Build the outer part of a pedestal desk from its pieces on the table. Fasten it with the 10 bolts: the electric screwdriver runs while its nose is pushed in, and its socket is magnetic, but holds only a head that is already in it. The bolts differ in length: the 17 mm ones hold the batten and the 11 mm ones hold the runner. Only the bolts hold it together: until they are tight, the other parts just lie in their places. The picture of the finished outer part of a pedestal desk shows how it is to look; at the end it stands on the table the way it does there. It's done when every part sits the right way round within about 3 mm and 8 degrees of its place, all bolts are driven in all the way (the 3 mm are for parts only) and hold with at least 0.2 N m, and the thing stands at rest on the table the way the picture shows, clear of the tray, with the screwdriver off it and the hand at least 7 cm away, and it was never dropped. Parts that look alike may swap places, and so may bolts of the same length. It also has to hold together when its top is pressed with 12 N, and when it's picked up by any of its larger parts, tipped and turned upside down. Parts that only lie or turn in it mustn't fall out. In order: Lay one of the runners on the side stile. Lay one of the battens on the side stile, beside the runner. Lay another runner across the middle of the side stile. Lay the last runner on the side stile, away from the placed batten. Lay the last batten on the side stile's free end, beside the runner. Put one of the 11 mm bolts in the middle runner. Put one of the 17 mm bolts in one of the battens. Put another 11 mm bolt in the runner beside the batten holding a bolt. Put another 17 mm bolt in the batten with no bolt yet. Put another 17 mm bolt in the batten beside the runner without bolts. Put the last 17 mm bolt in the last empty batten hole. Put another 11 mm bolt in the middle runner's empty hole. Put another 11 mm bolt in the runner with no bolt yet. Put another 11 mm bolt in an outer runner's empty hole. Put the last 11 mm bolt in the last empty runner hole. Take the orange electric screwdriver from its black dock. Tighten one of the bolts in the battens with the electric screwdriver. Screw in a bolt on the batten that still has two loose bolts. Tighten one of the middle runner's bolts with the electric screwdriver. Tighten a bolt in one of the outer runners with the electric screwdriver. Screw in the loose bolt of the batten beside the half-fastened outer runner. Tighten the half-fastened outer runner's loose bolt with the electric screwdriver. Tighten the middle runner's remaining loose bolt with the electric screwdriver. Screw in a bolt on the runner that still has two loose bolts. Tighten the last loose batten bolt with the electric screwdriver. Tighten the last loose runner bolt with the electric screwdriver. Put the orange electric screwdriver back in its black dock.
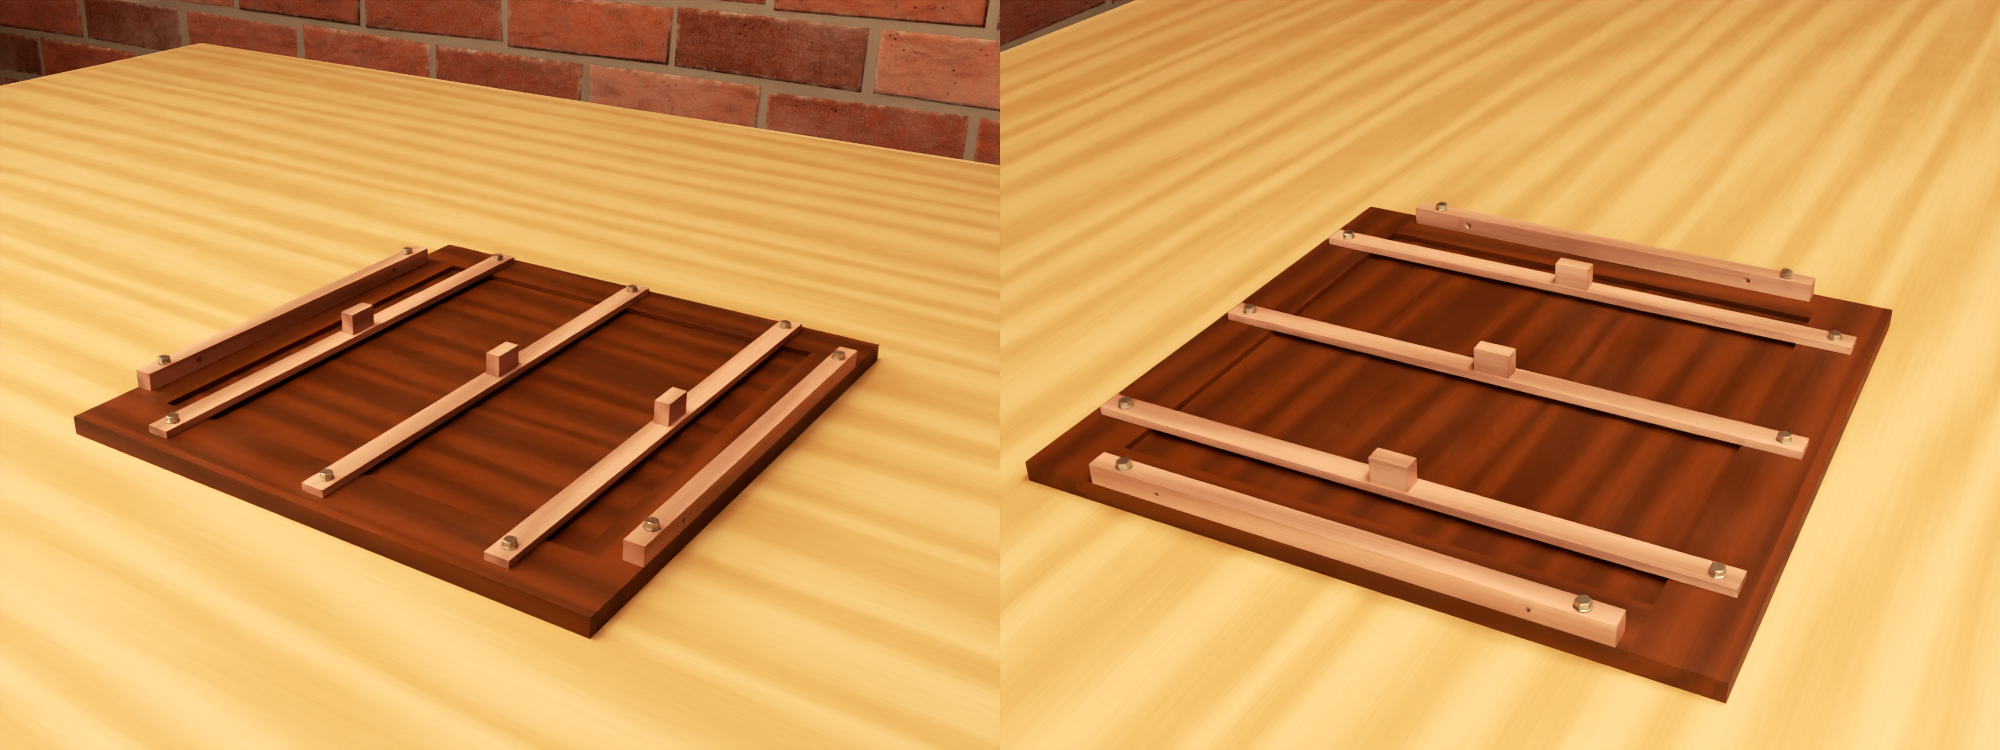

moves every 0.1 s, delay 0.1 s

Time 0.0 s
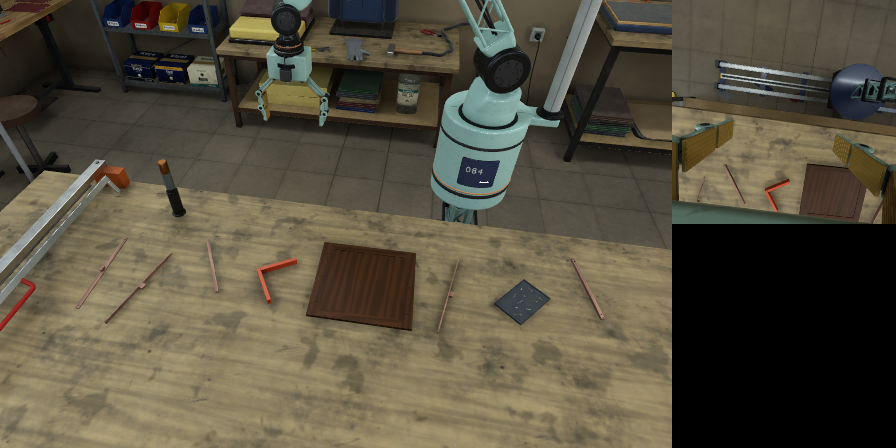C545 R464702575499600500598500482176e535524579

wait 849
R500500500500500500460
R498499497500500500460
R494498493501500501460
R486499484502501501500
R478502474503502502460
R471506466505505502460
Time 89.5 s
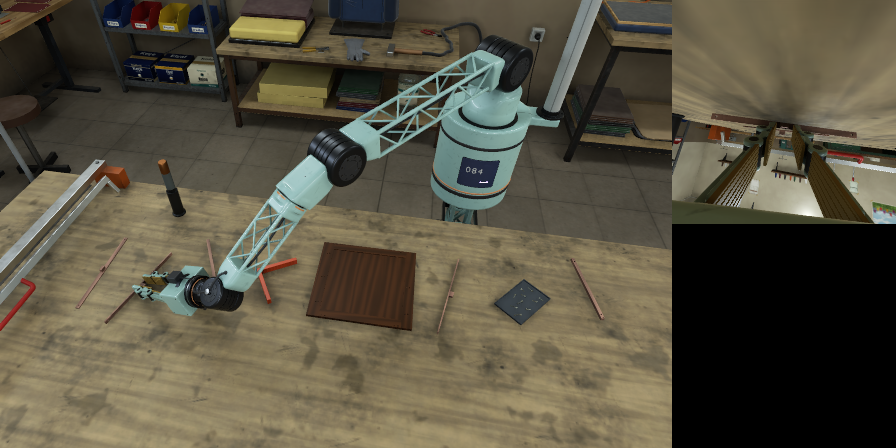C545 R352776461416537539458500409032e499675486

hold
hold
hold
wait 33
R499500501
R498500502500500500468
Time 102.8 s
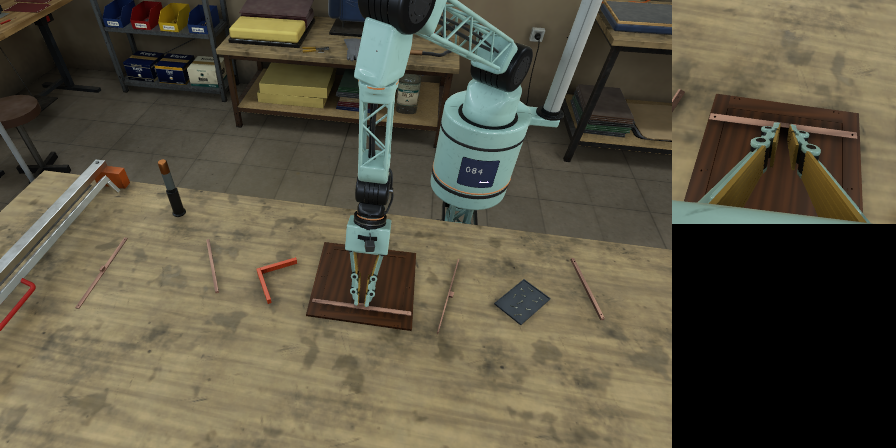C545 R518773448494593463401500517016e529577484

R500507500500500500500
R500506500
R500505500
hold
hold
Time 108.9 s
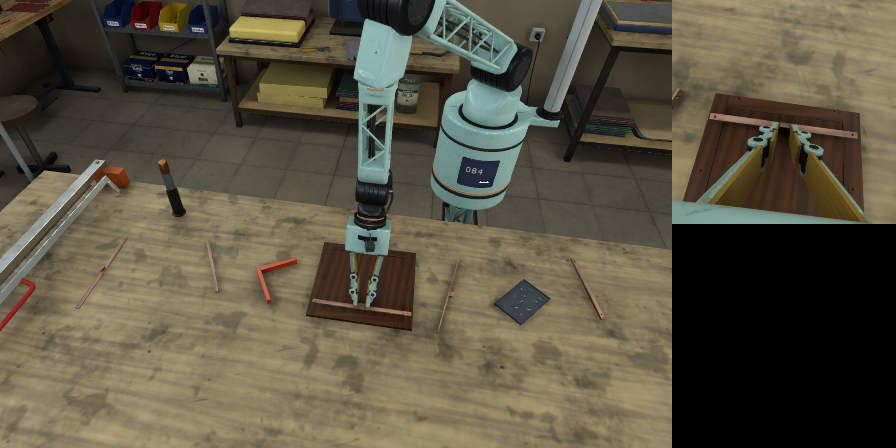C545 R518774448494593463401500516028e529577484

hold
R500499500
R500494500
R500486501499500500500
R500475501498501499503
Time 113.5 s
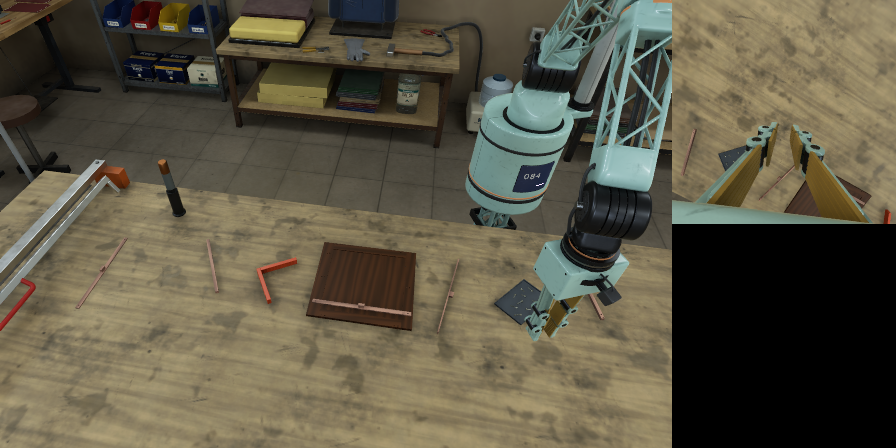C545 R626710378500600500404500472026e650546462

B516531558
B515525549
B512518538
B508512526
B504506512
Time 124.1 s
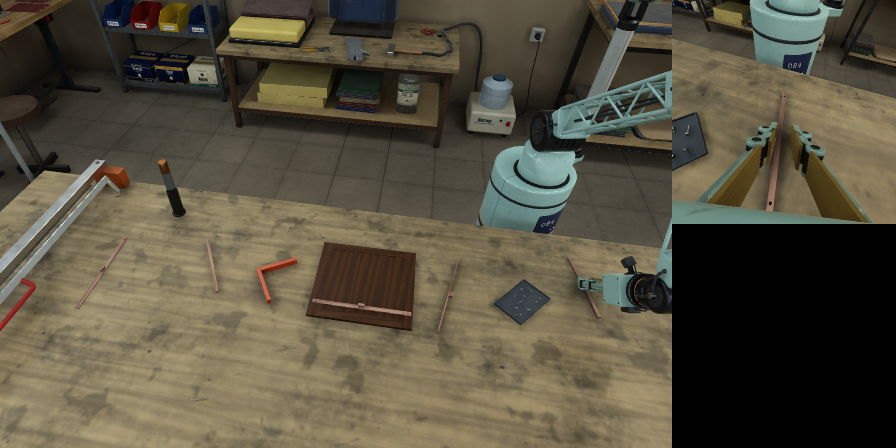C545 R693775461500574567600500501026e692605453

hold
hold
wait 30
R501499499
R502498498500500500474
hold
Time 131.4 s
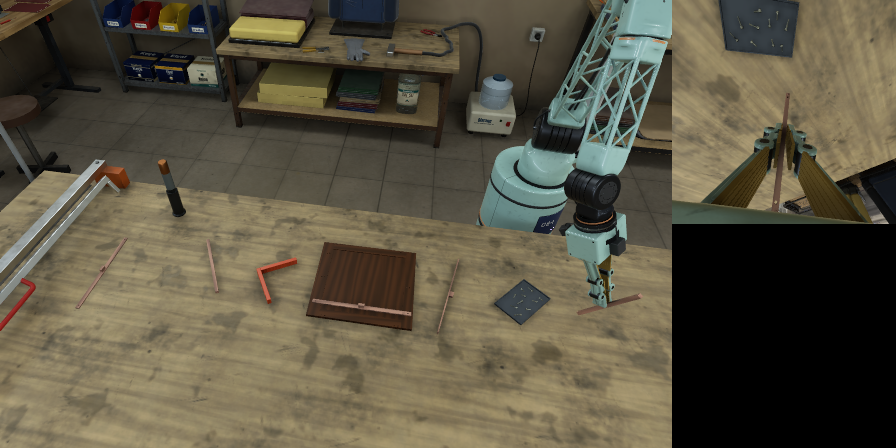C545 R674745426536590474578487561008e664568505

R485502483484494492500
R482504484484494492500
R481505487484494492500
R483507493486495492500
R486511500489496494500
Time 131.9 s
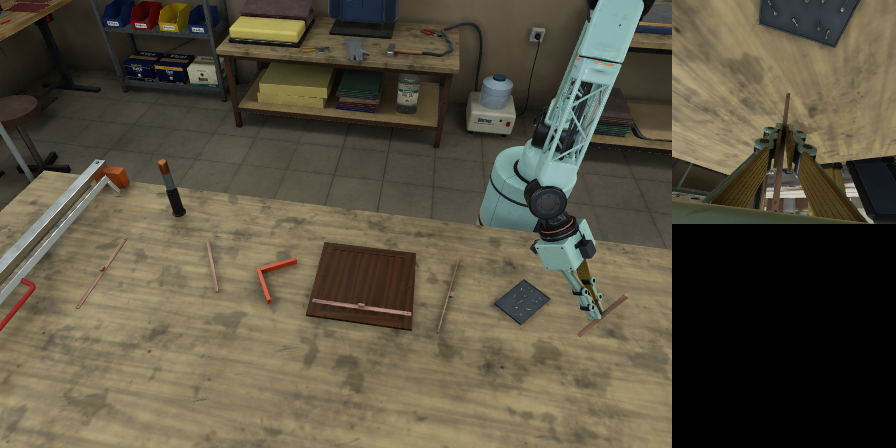C545 R664746417552573456567497574008e642578496

R492511503493498497500
R498510502
R501506500
hold
R500501500
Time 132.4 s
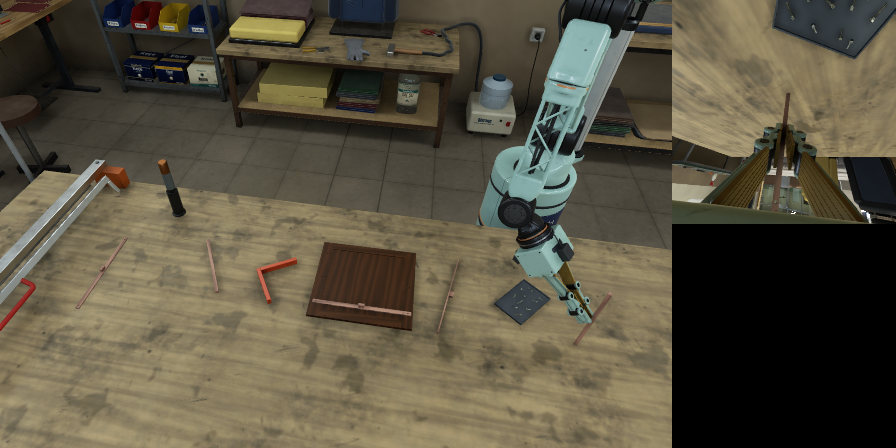C545 R661751418556567451566501576008e635583492

hold
hold
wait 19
R500501500500500499500
hold
hold
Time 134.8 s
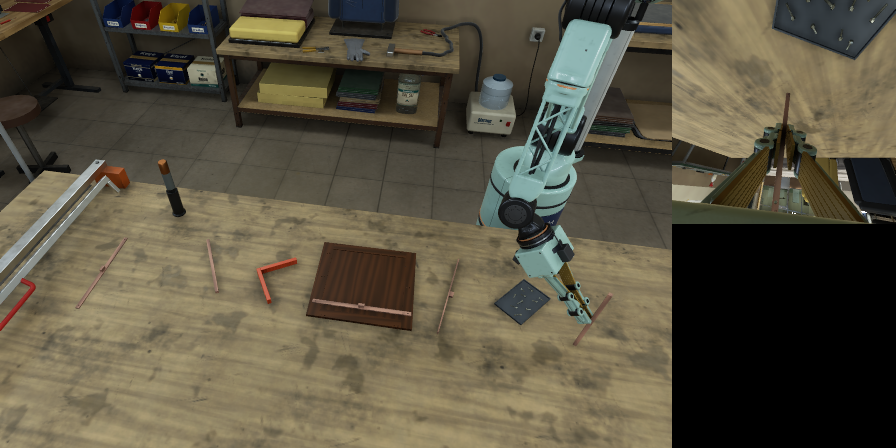C545 R661751418556567451566500575008e635583492

hold
hold
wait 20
R500501500500500500526
hold
hold
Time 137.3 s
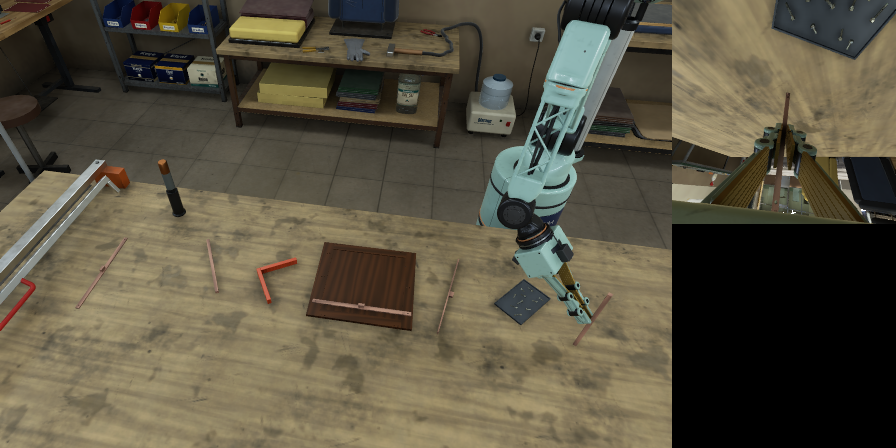C545 R661751418556567451566500576016e635583492

hold
hold
hold
R501500500500500501500
R501498499502499503500
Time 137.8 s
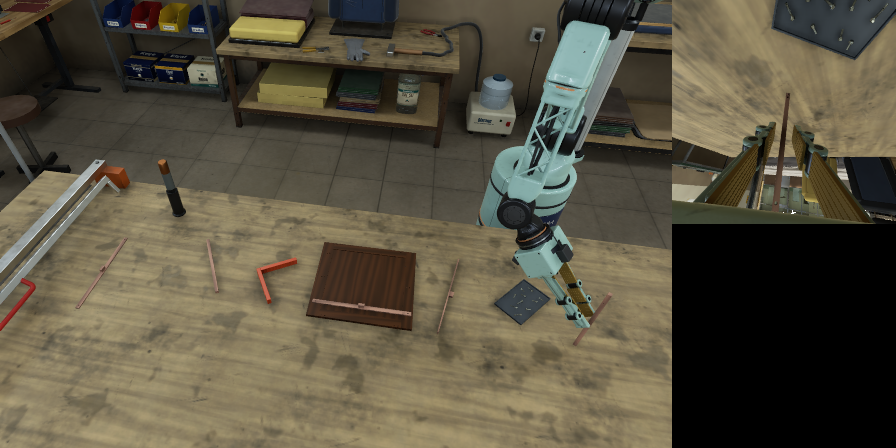C545 R661751418556567451566500576034e635583492

R502497498505499506500
R503495497509500510500
R505495496511500513500
R505495496512500515500
R504496496512500515500
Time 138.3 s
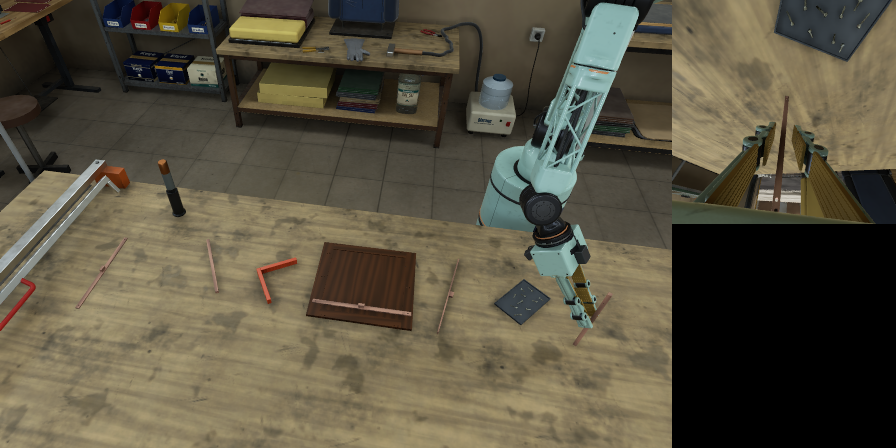C545 R663749416544582463565500576034e650575497

R504496496511500514500
R503497495511500513500
R504497495510500513500
R504498497510500512500
R504499497509500512500
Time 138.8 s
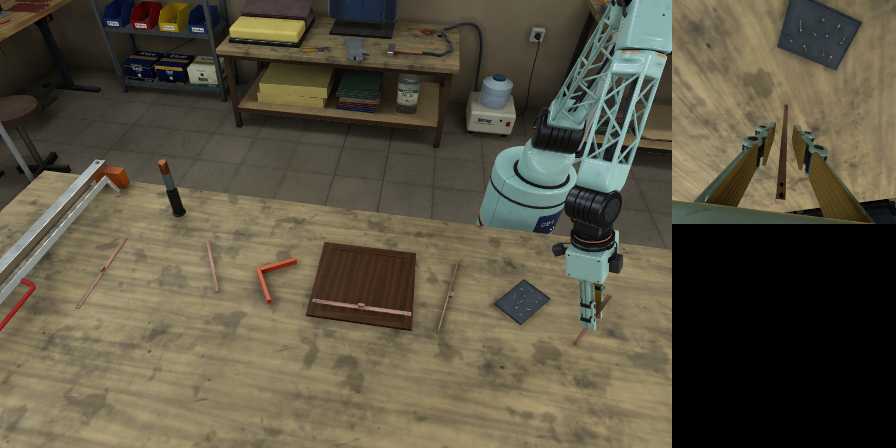C545 R665748414524595481565499576034e665572497

R503500497510500512500
R505500498511500513500
R504501497512500514500
R504501496512500515500
R504501496513500516500
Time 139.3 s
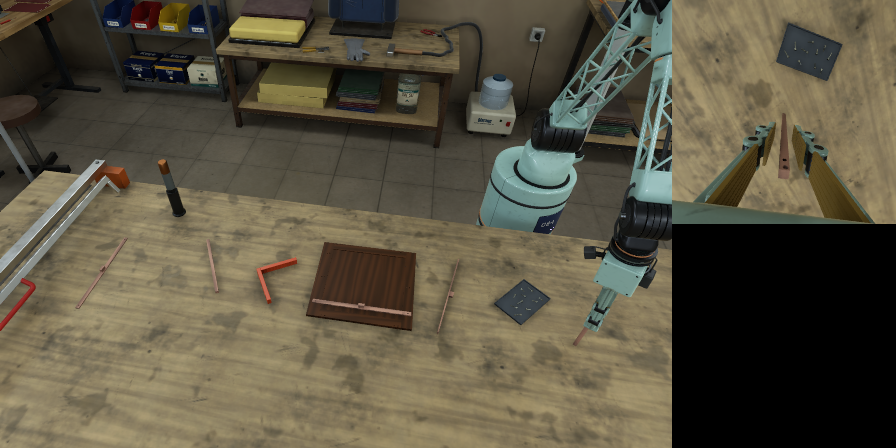C545 R667747413502600500565499576034e676575490

R505503496513499517500
R504503496513499517500
R504503497513500516500
R504504497513500516500
R503505498513500517500
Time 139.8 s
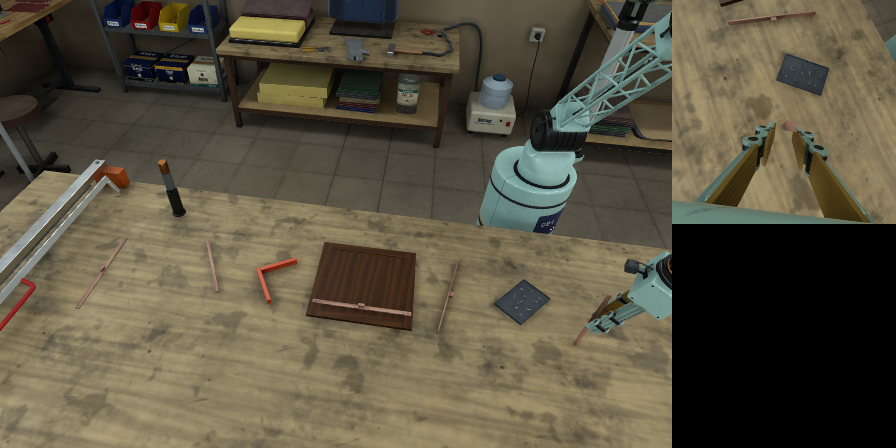C545 R669748411477595520565499576034e687583478

R503505498514500517500
R503506498514500516500
R503506499513500516500
R502506500513499516500
R502505500511499514500
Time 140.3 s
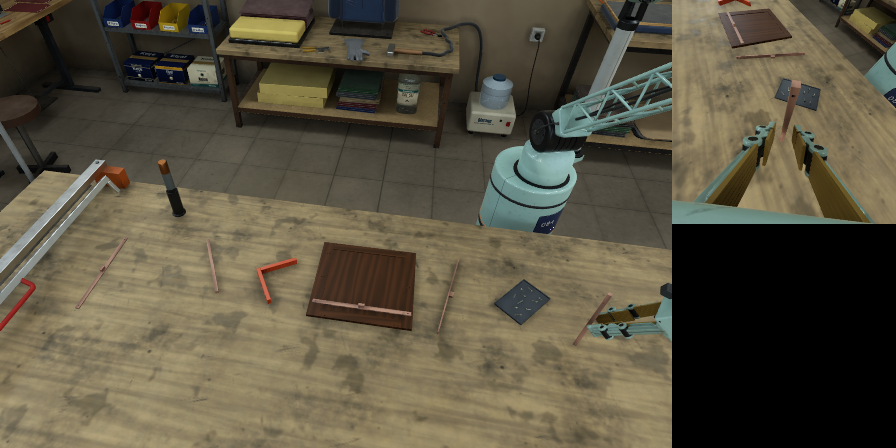C545 R671751409451576542565500576034e702603456

R501505500508500510500
R501503501505500506500
hold
hold
R499500501
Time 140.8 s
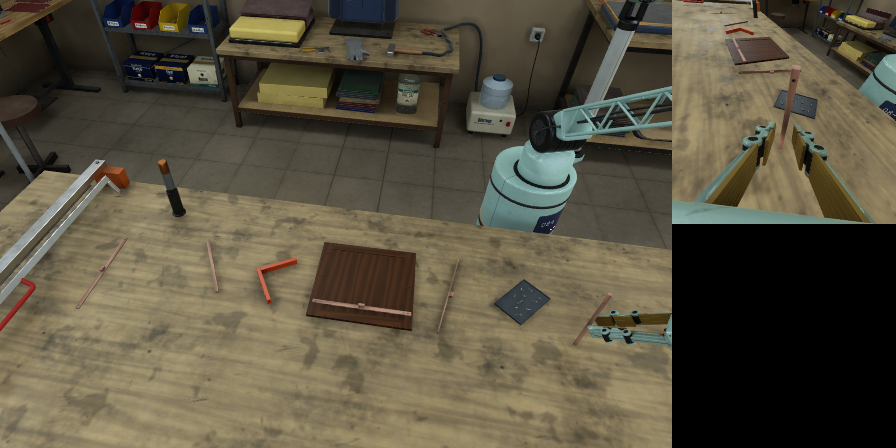C545 R671752409444568548565500576034e706611450

hold
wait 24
R500500500500500500466
hold
hold
hold
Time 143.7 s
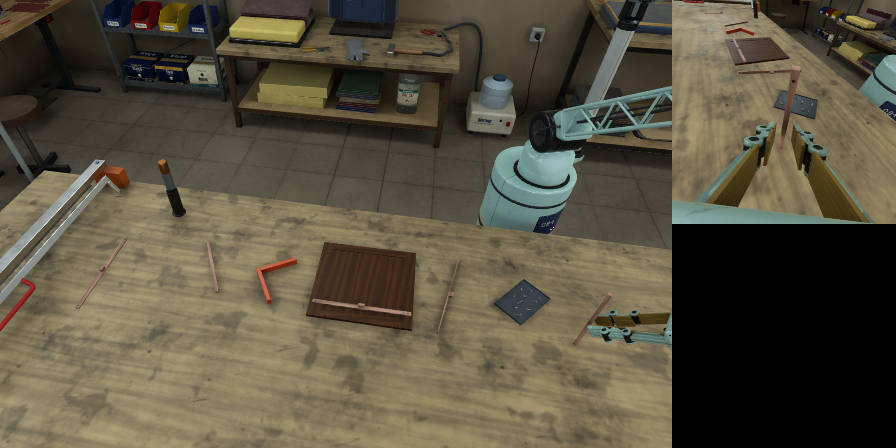C545 R671752409444568548565500576017e706611450

hold
hold
hold
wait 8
R500498500
R500494500
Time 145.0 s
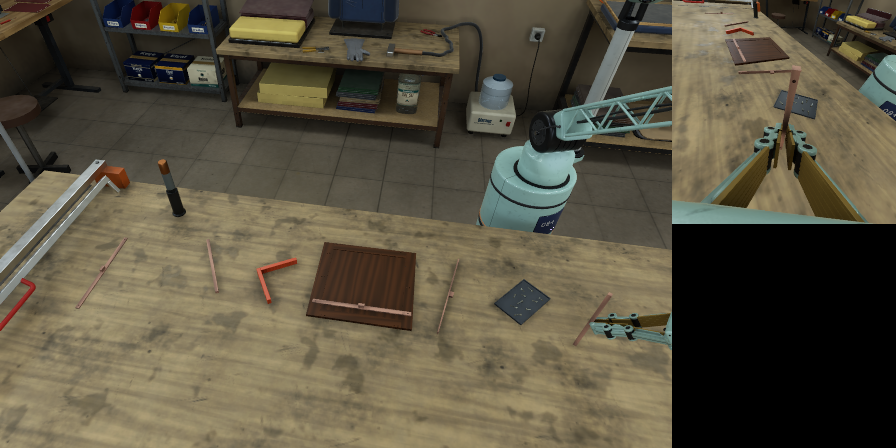C545 R671752409444568548565500576008e706611450

R498490500
R491490501500500499500
R481492502498499497500
R469494504496498495500
R459494505494497492500
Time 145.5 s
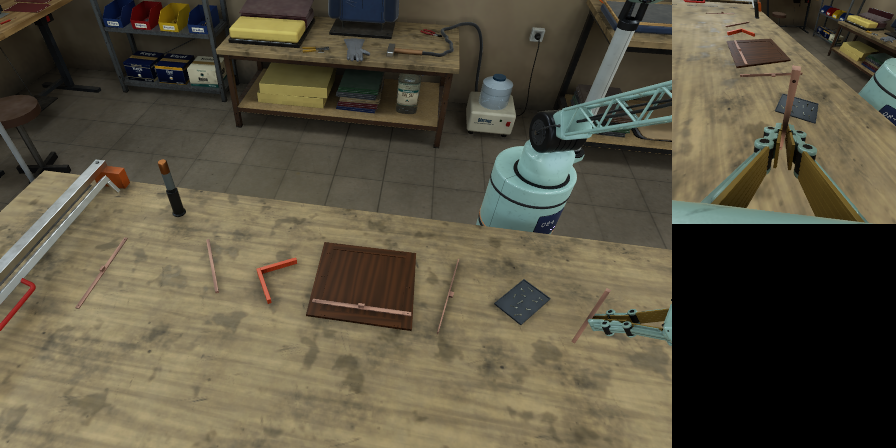C545 R666748410445570546564500577008e700605455

R452495506491495489500
R450495507489495487500
R450496508489494487500
R450497508490494487500
R450497508490495487500
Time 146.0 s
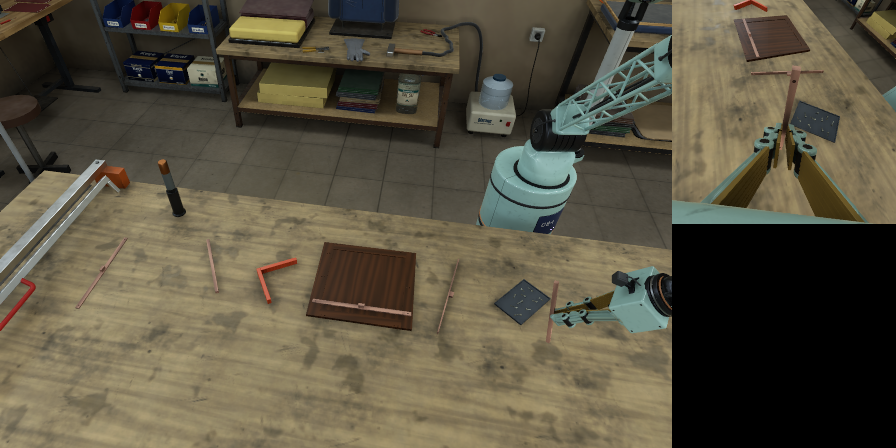C545 R640746414458586530557499582008e678588471

R449497508490495487500
R448498508491495487500
R449499509492495488500
R450500510492495488500
R451499511492495488500
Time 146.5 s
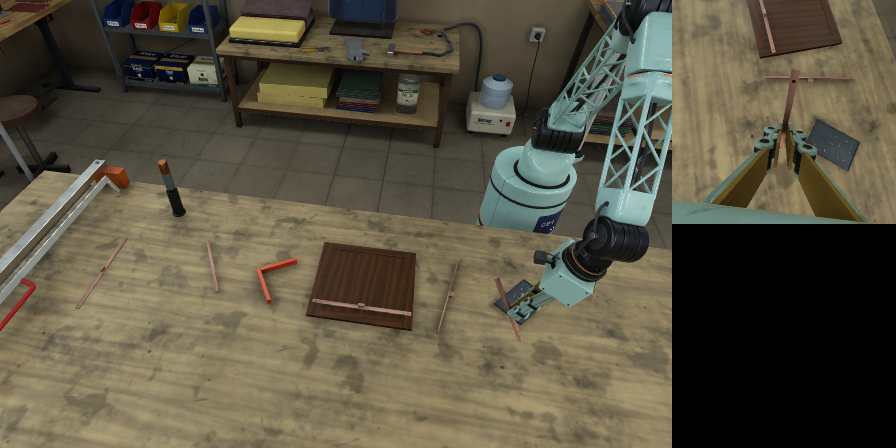C545 R612746418479597513549499587008e655580487

R449500509493495488500
R449500507493495488500
R448501507494495487500
R447501508494495487500
R447502507494495487500
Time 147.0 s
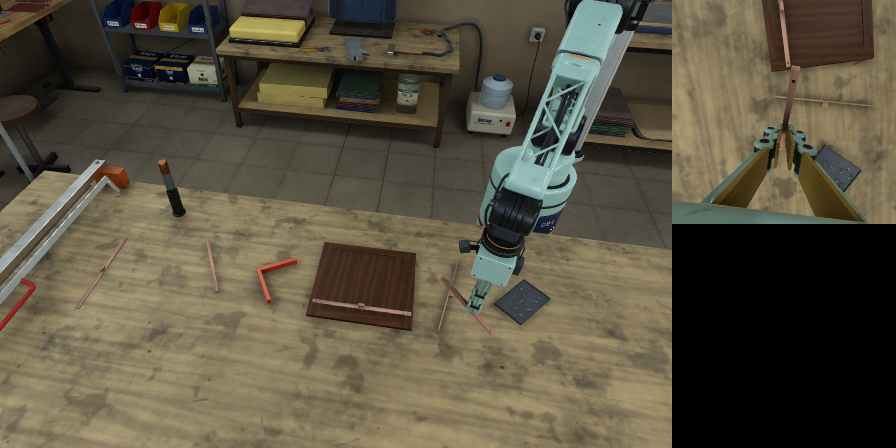C545 R585745423503600500540499592008e629584495

R448502506494496487500
R448504506494496487500
R448507507494495487500
R449509507494495487500
R450510506495496486500
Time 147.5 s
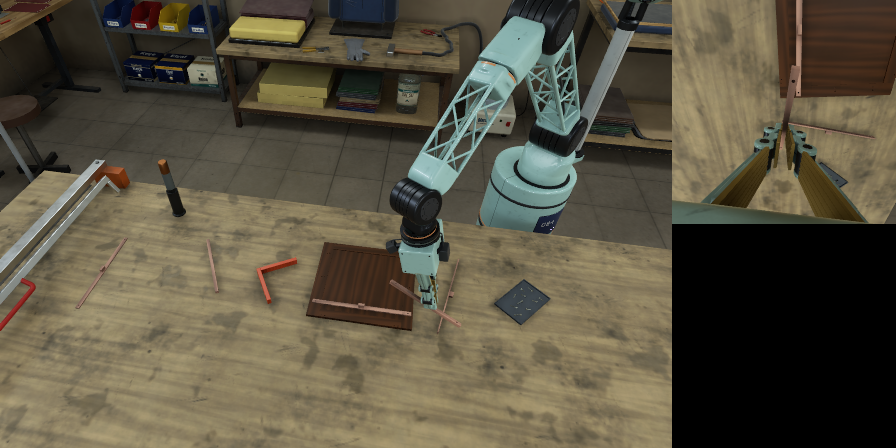C545 R556747426528596492531499595008e600599498

R451511506496496486500
R453512506496495486500
R459512506496496487500
R463513505496497488500
R467516504497497489500
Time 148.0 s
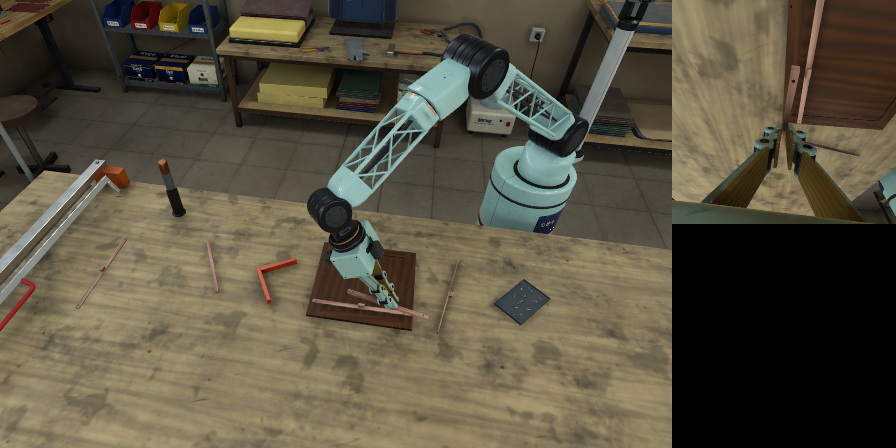C545 R533751429549586489523499597008e577622498

R469520503498497489500
R473526502498497490500
R477531502498497491500
R486532501499499493500
R494528500499500496500
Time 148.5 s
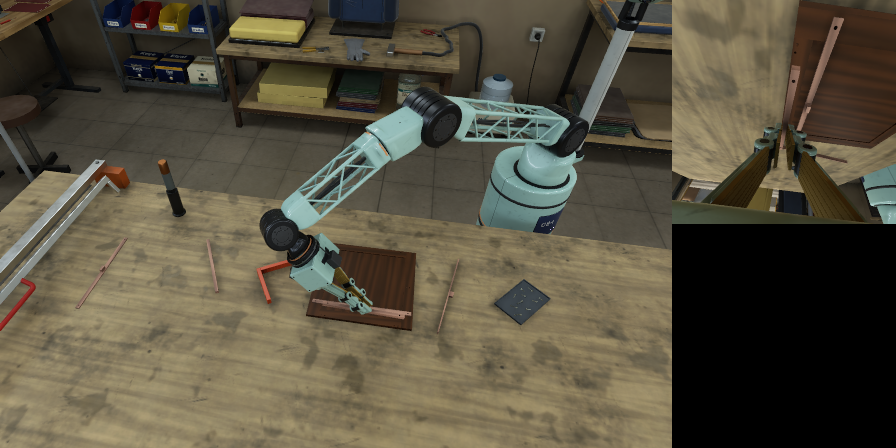C545 R515764432565575489516500599008e555662497

R500520499
R501512500
R501506500
R501502500501500501500
hold
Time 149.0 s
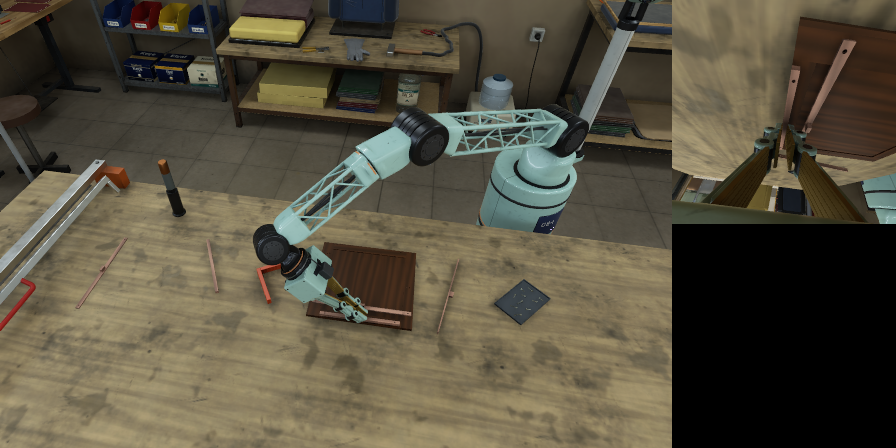C545 R515771432567573488516501599008e553666496

hold
hold
hold
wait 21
R499502500499500500500
R499503500
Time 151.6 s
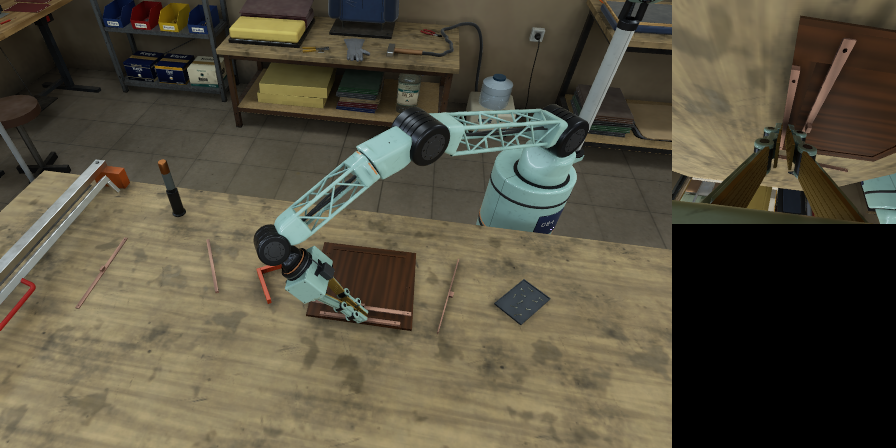C545 R515771432567574489516500599008e553666496

R500505501
R500505501
R500507500
R500508500500500500500
R500506500
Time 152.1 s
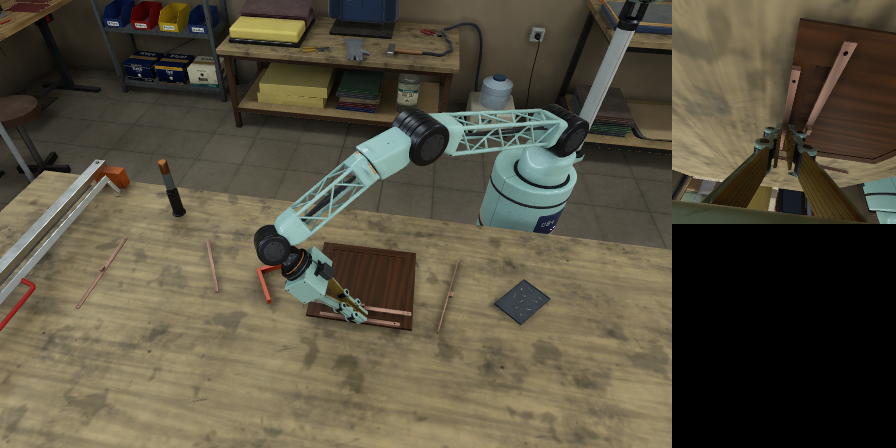C545 R515772432567573488516501599008e553667496

R500504500
hold
hold
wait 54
R500503500
R500501500500500501514
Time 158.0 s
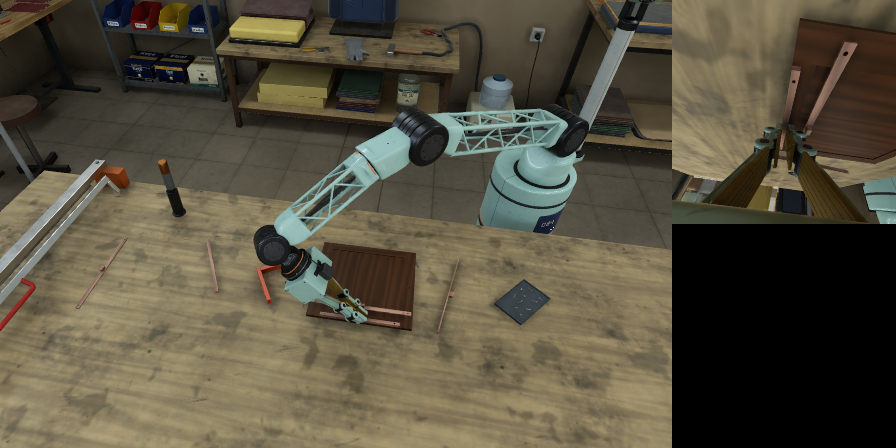C545 R515772432567573488517501599008e553667497

hold
hold
hold
R501499500
R500495500
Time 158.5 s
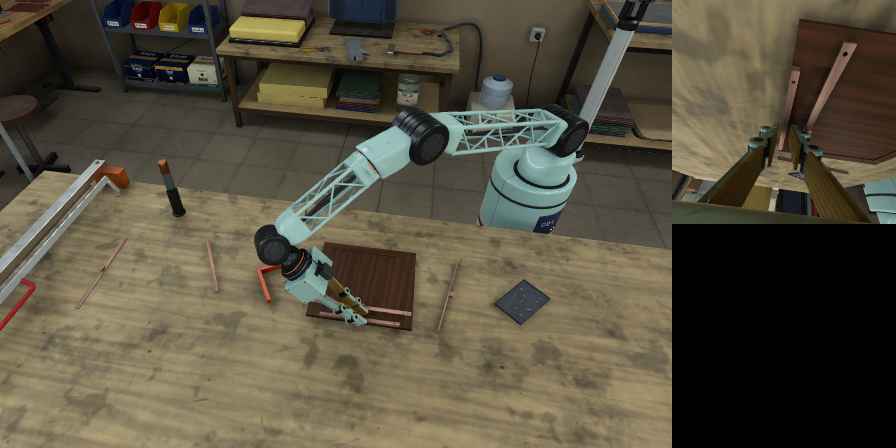C545 R515772432567574488517501599022e553666497

R500490500500500500510
R501480499501500503500
R503470497501501506500
R507469494502501510500
R510477494503501514500
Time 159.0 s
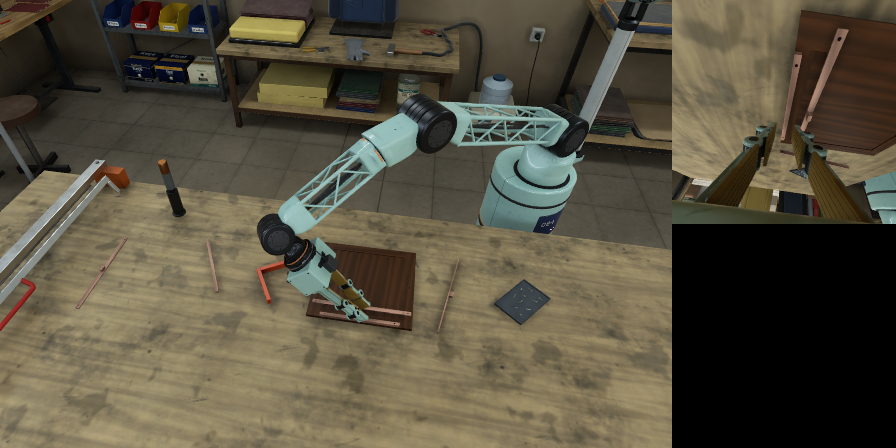C545 R516761431561579488518501598032e559651497

R516483494503501516500
R520484496504502518500
R523488499504502519500
R526490502505501520500
R528492503505501520500
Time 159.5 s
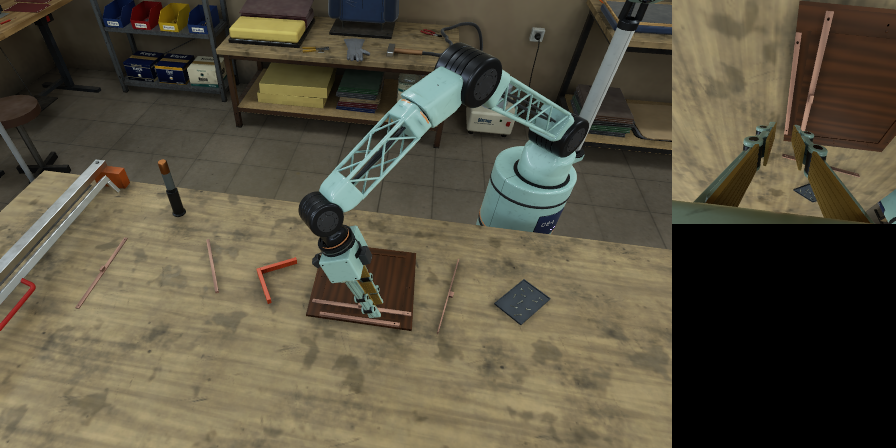C545 R527755429534594491521502598032e581618497

R529493502505501520500
R529495503506502520500
R529497505506502519500
R530498507506502519500
R531499509506502519500
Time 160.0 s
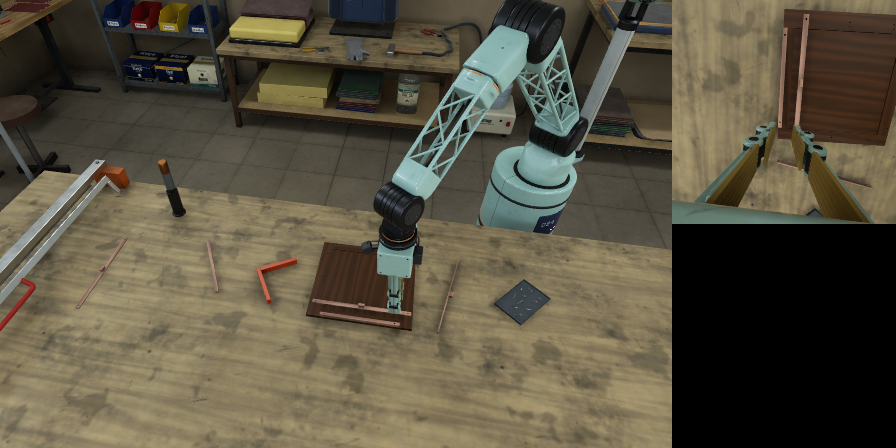C545 R541753431503600497524502597032e603598497

R532500508507502518500
R530501508507502517500
R528502507507502516500
R526502508506502516500
R525504508506502516500
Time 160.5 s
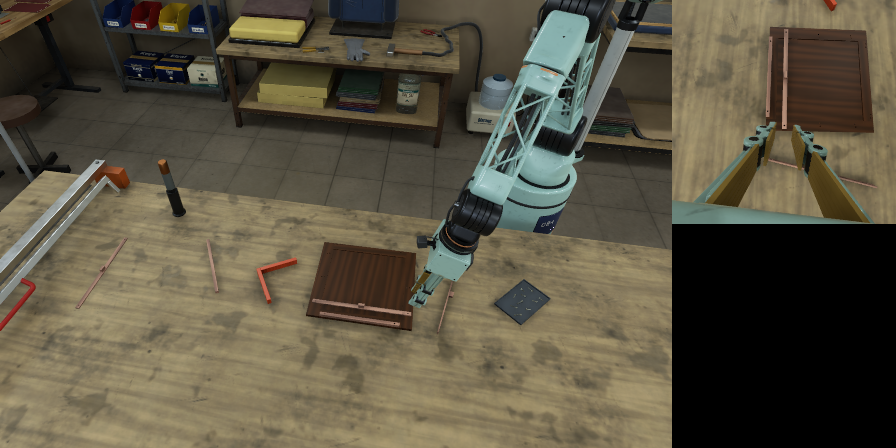C545 R559754436470595507528501596032e629585493

R525503508507502516500
R525504508507502516500
R526506510507503517500
R527507511507503518500
R526508510508503518500
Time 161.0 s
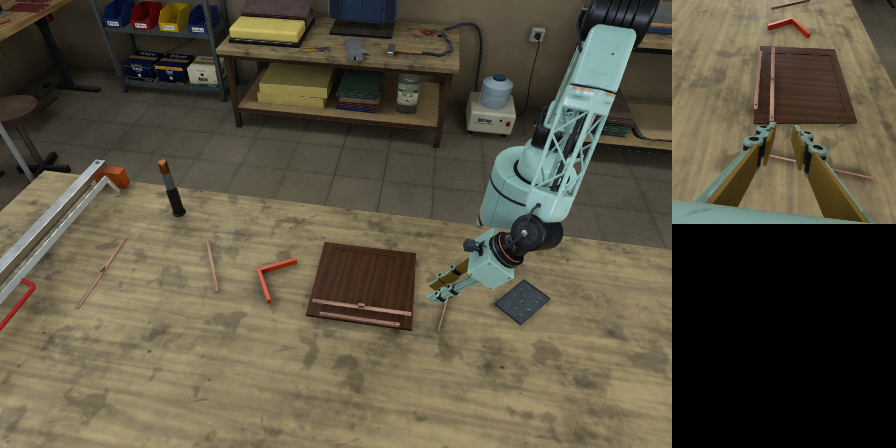C545 R572756441446583516531501595032e642585485

R526509511508503518500
R525510511508503519500
R525511512508503519500
R524514513508503519500
R521517513508504518500
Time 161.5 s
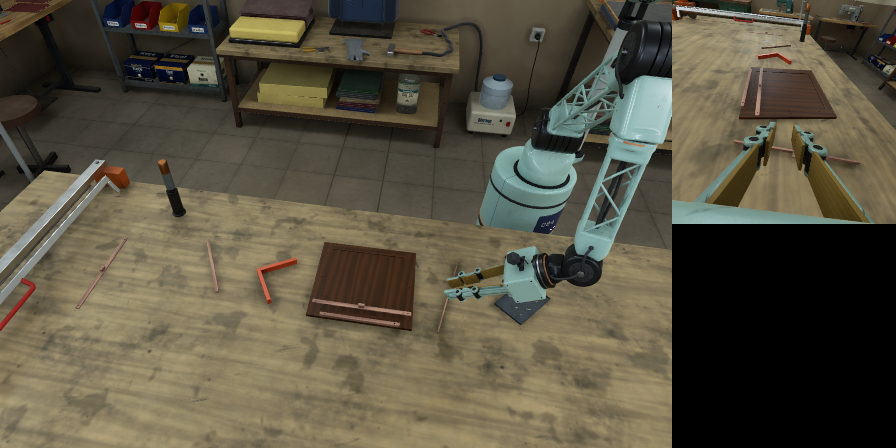C545 R587762448422556528534501594032e661602459

R517523513508503517500
R510526513506503514500
R502526509504502508500
R496521505
R496514502501501501500
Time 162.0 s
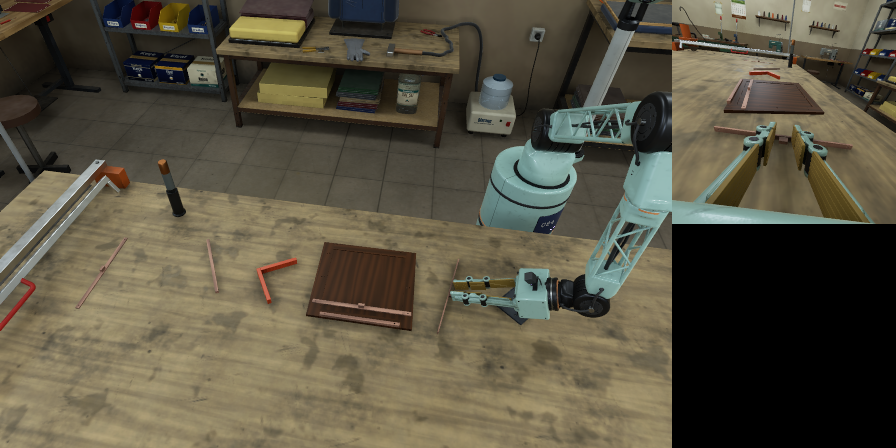C545 R592774453414538534537500593032e667625440

R498507501
hold
R500501501500500499500
R500501500
hold
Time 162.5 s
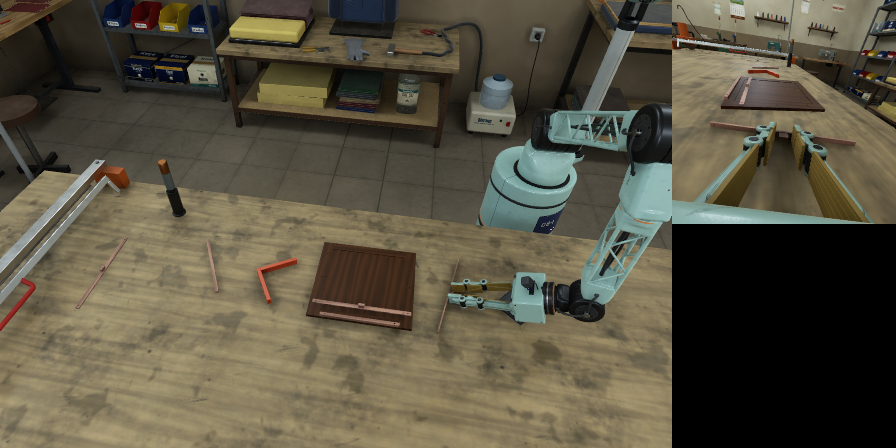C545 R591776453414538535538500593032e666627439

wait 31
R500500500500500500468
hold
hold
hold
hold
